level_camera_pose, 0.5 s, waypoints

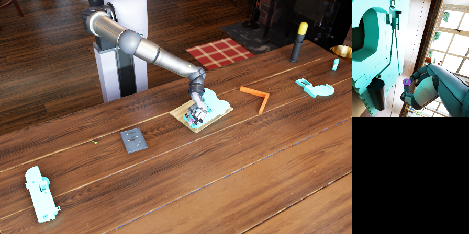R 65 835 899, -55 63 -55, 66 -8 -75, 2, tips 15 27 91, 15 46 92, 6 37 56, -9 35 50. Base. Camera 884, 1 67 74, 100 -1 0
R516709475445563445566492425002t500500500i500500500m500500500r500500500 B500500500

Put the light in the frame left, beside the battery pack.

R518708475447565446565491425000t500504498i500496498
